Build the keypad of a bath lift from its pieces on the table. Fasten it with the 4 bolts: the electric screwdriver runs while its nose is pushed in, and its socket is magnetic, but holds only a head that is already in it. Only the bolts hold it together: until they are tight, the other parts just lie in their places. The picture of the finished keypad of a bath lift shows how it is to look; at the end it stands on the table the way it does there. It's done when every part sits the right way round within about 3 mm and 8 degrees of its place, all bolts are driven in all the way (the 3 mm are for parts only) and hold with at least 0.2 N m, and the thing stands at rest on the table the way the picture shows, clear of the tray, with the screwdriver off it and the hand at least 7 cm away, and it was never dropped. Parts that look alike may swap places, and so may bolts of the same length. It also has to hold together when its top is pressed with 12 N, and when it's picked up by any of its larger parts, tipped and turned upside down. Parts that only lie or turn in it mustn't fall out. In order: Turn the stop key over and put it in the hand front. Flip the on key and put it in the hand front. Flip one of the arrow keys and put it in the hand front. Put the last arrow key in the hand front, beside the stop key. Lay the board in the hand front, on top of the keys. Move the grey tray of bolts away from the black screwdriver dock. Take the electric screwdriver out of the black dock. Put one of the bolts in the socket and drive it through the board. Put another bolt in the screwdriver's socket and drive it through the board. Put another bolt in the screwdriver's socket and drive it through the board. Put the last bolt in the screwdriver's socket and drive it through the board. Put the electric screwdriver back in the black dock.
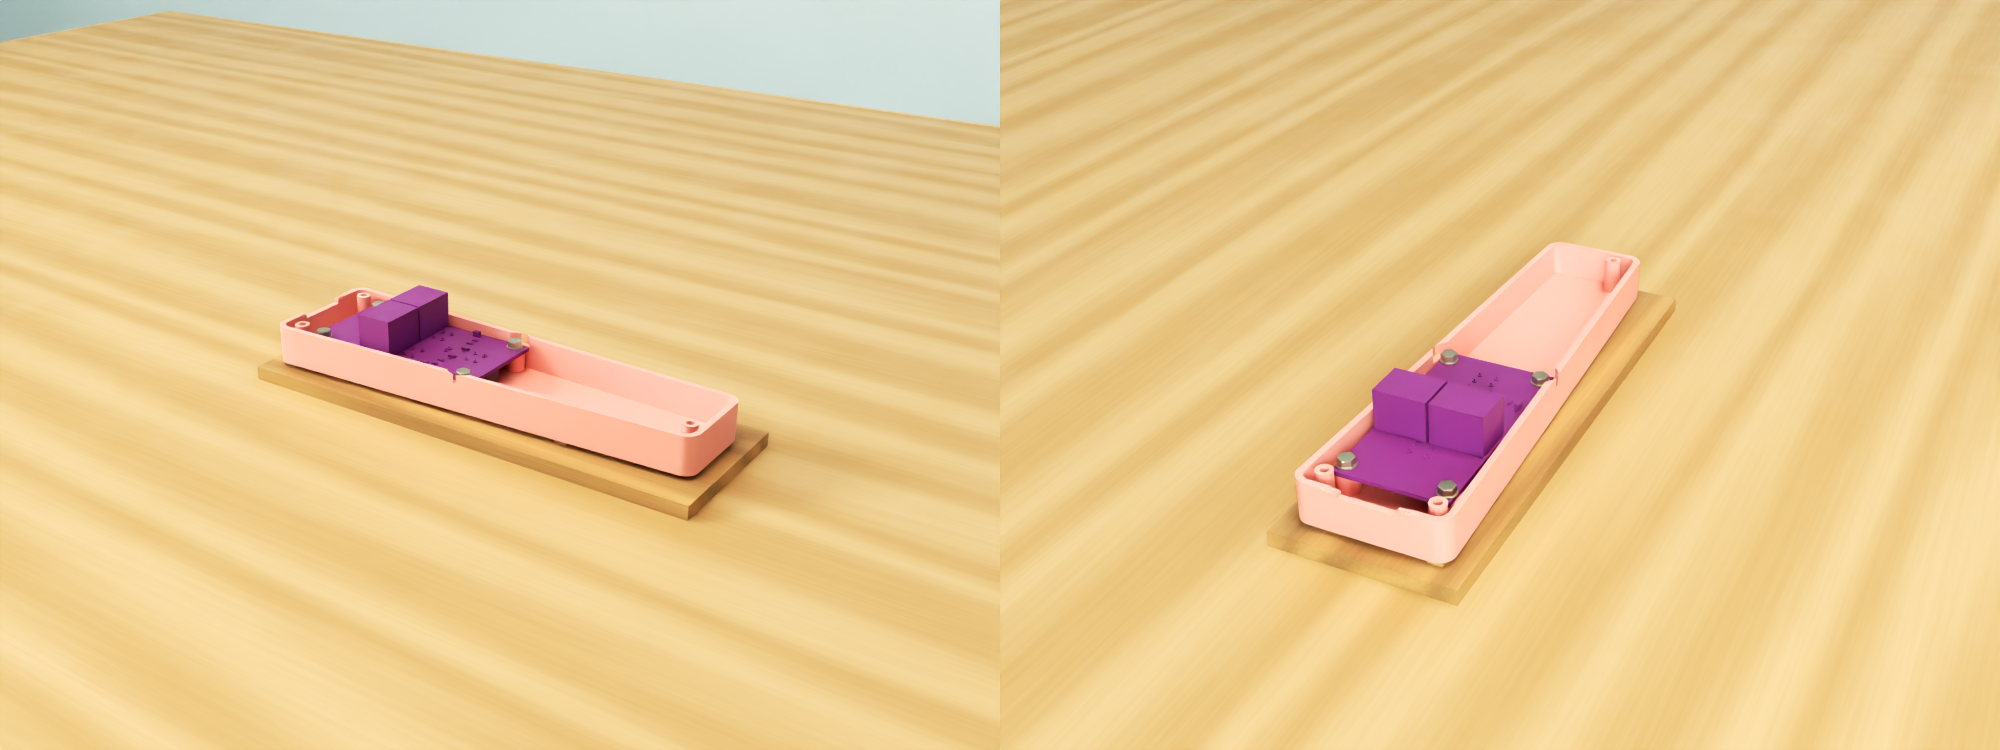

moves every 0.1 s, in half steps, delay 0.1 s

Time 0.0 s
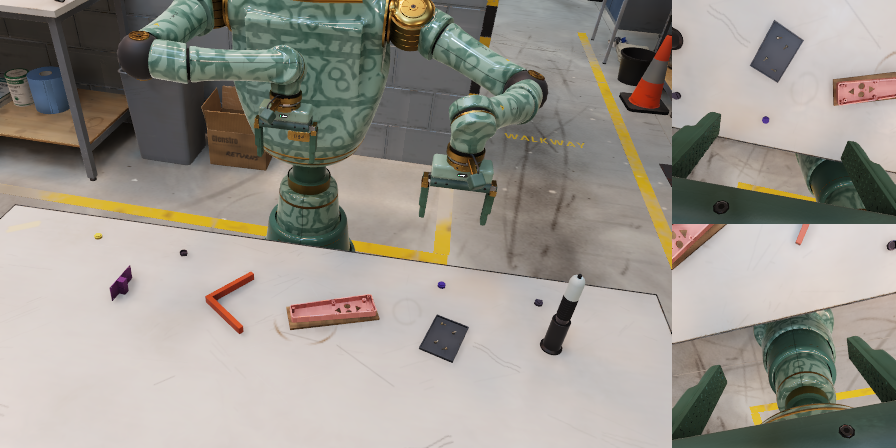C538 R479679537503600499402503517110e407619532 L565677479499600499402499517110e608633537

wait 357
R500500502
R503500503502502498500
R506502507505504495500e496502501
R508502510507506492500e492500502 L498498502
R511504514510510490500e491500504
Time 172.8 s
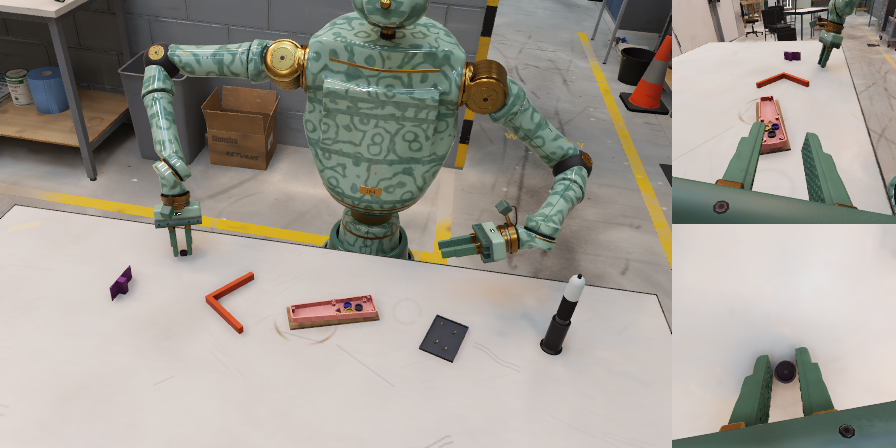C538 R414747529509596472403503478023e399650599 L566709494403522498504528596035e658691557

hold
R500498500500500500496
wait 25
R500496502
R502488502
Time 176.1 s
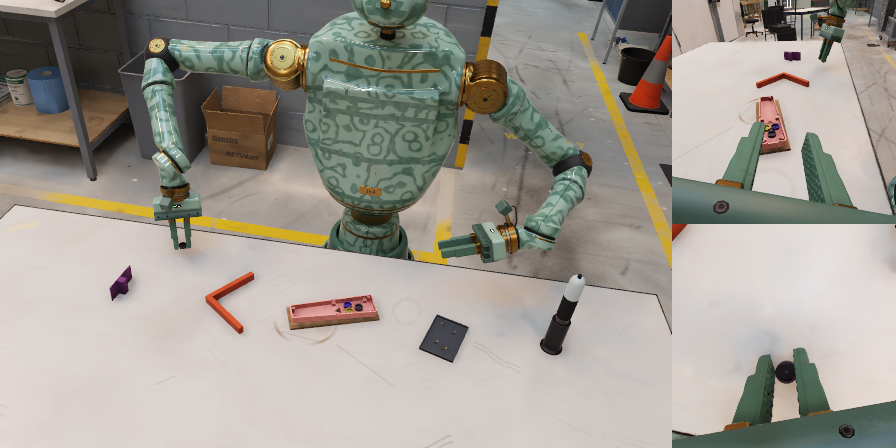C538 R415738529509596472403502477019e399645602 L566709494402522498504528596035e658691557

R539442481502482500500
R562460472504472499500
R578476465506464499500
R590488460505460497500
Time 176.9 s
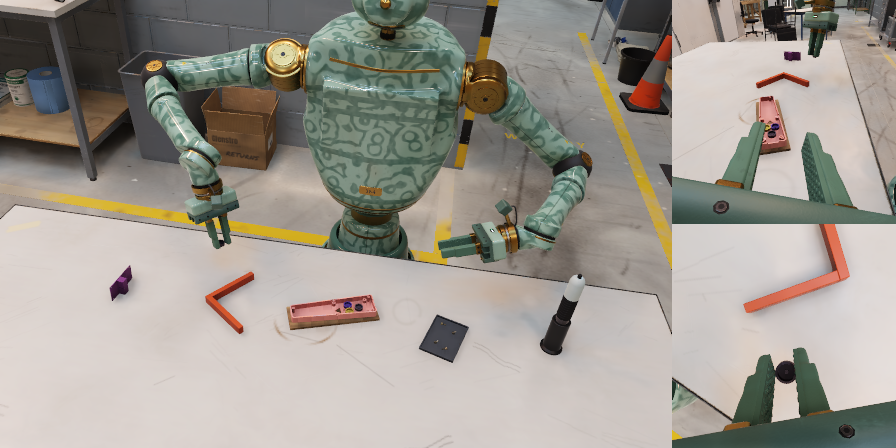C538 R447728513522596484426506433019e400658582 L566709494403522498504528596035e658691557

R599504458501458494500
R599500456499458494500
R599500456498458492500
R601502456496458493500
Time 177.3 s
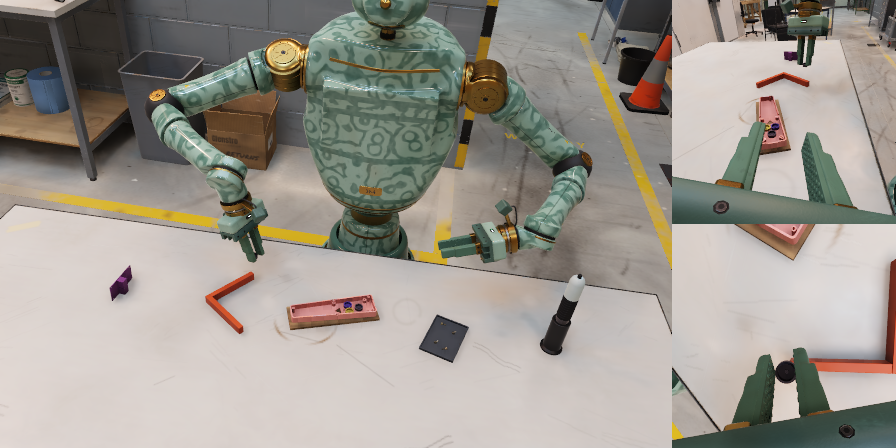C538 R468729504530595493451509413019e407668563 L566709494403522498504528596035e658691557

R599504456496458491500
R596504459496458491500
R594504459494458489500
R593506458494458489500
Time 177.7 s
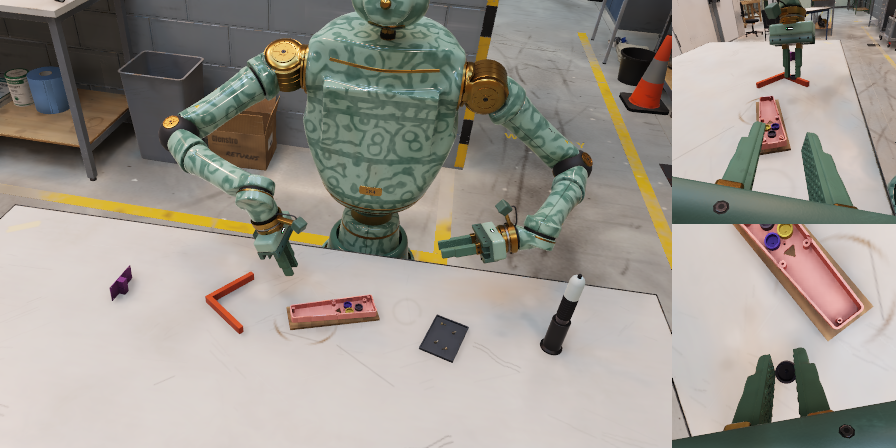C538 R489730494537593501481509402019e419676547 L566709494403522498504528596035e658691557

R591508458494460489500
R591512458491462488500
R582518462492468490500
R563524470492474491500
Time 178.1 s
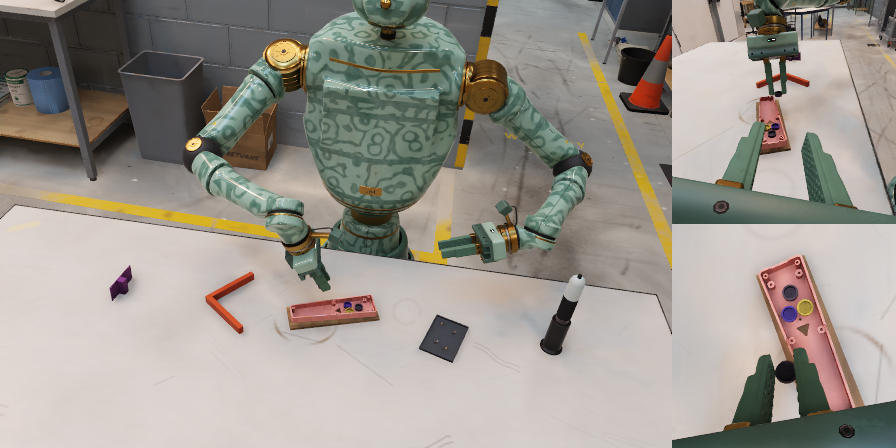C538 R508733485543590509510505401019e435681534 L566709494403522498504528596035e658691557

R541530481494484493500
R518534490497492497500
R503530497
R500522500
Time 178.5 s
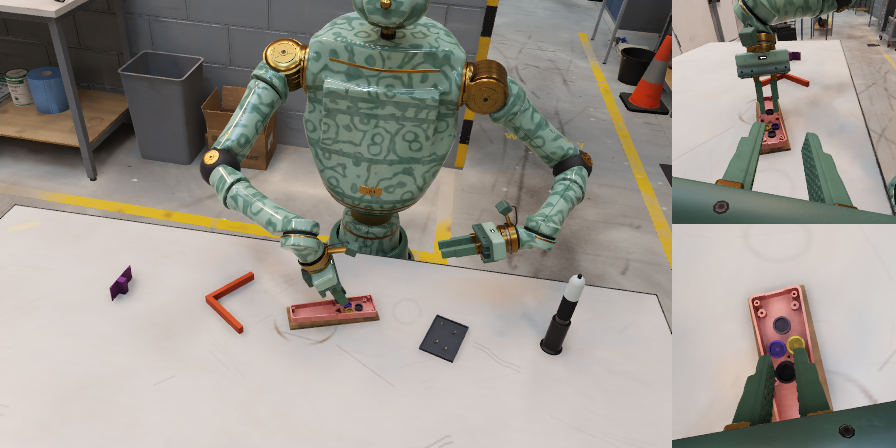C538 R513740482545589511519503402019e442685532 L566709494403522498504528596035e658691557

R500514500
hold
hold
hold
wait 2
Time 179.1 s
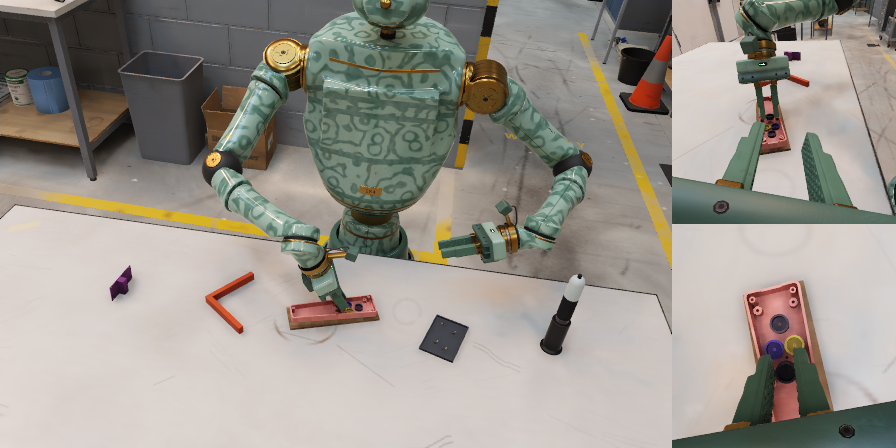C538 R514742482545589511519502402019e442686533 L566709494403522498504528596035e658691557

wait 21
R498500500502498498500
R498500500505498495500
R500504500505498495500
R500508500
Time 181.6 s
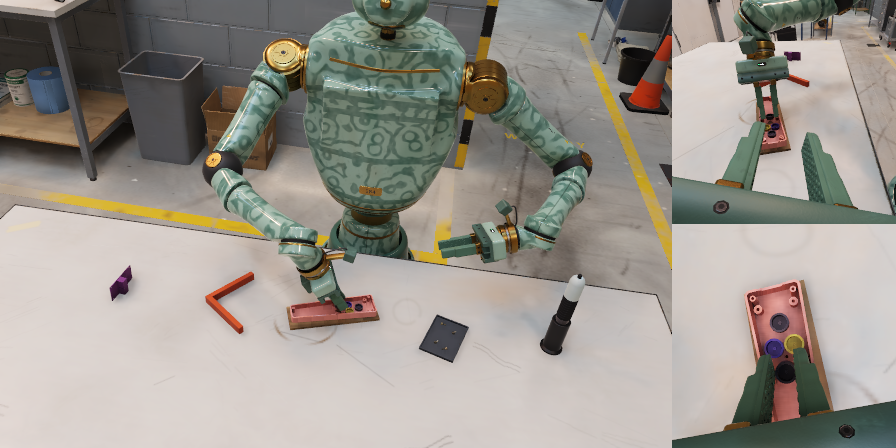C538 R513742482547587514520504402019e443686532 L566709494403522498504528596035e658691557

R500510500
R500510500
R500508500
R500506500
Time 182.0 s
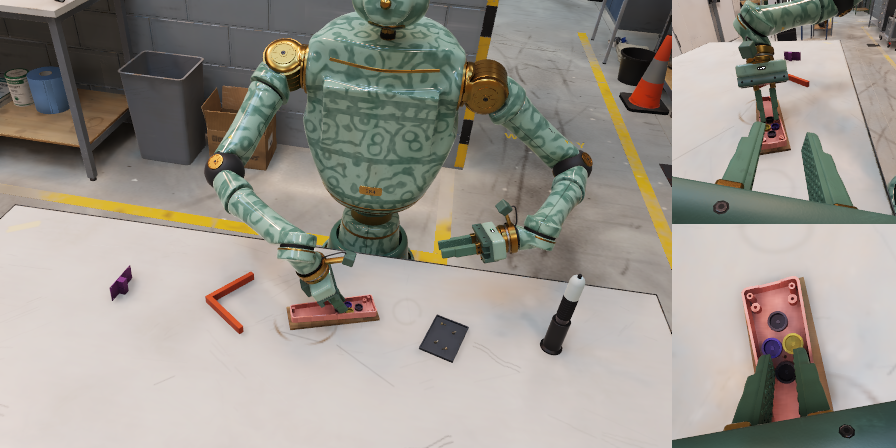C538 R513744482547587514520505402019e444687533 L566709494403522498504528596035e658691557

hold
R498500502
R498500500
R496500499
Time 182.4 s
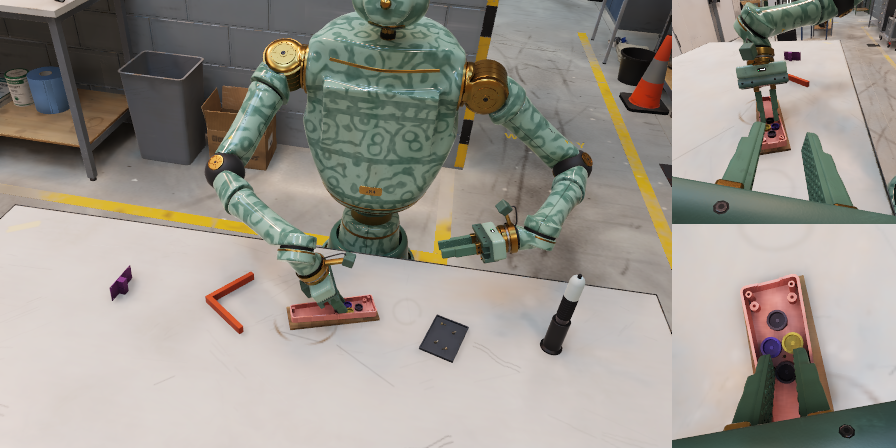C538 R513745482547587514520505402019e444687533 L566709494403522498504528596035e658691557

R498500500499500506500
R500500500499500513500
R502502502497500517500
R502502502496500517500
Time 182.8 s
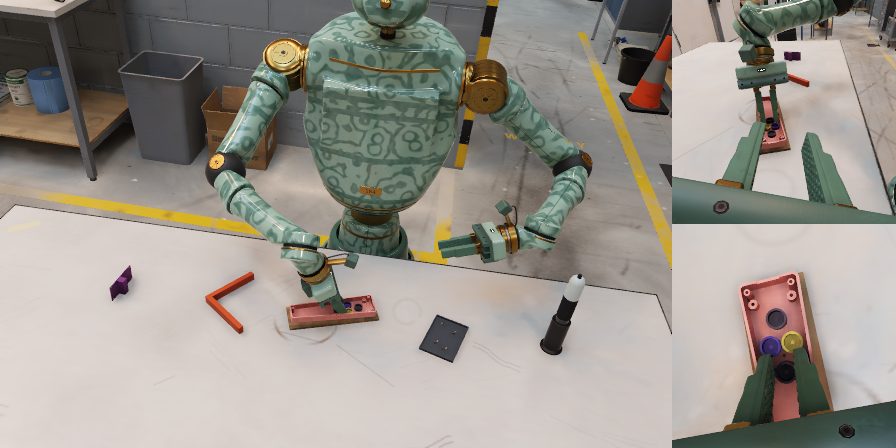C538 R513745482540591513520505402019e445686531 L566709494403522498504528596035e658691557

R500502502496500517500
R500504500497500515500
R500502500498500511500
R500502502
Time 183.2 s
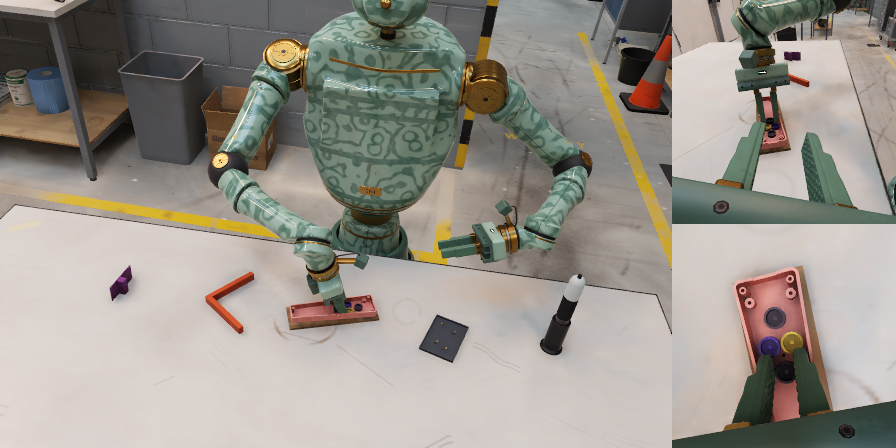C538 R513745482530595511519505402019e447684529 L566709494402522498504528596035e658691557

R500502502
R500504502
hold
R500500500
hold
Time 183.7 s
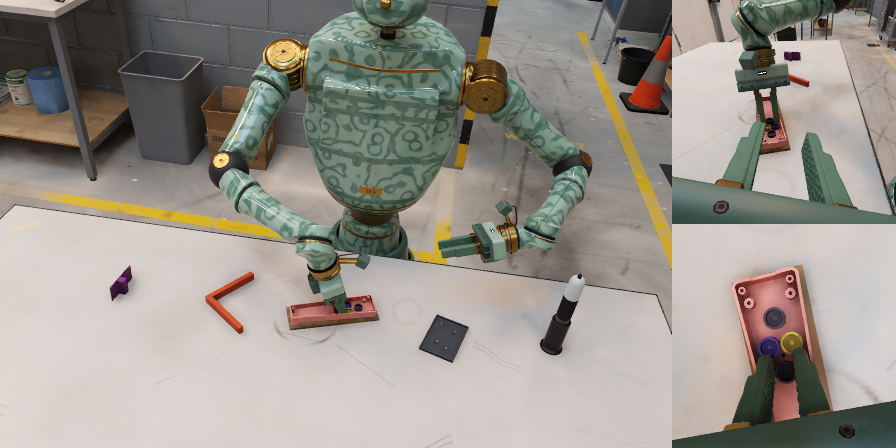C538 R513746482530595510519505402019e447684529 L566709494403522498504528596035e658691557

R500500502
hold
hold
hold
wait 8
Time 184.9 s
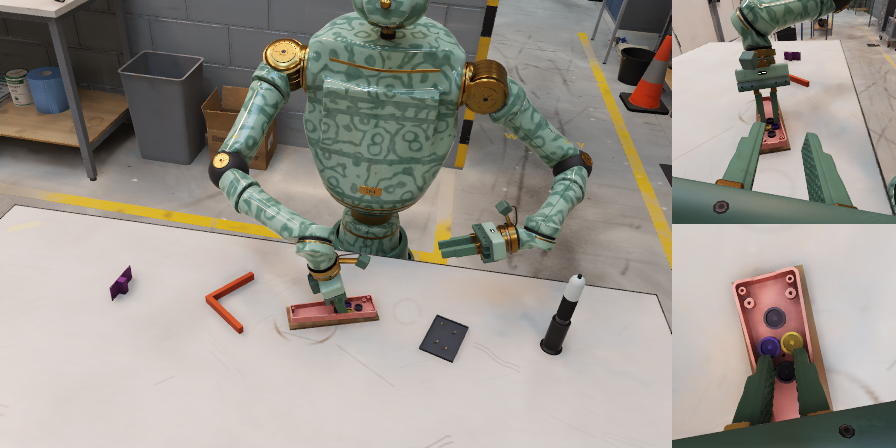C538 R513746482530595510519505402019e447684529 L566709494403522498504528596035e658691557

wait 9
R500500502500500500515
R500500502500500500504
R500498502
R500494500
R500482500
